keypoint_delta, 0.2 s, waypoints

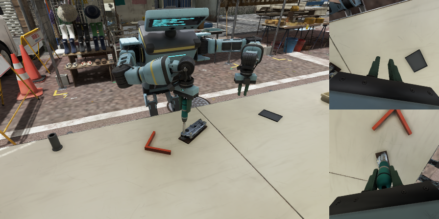R 84 467 765, -1 100 0, -74 0 67, 31. L 452 521 1010, 0 100 -1, 99 0 -12, 24. Base. Camera 1413, -2 52 85, 100 3 0

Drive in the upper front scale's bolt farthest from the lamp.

R514475515479500522524500481 L500500501 B500500500
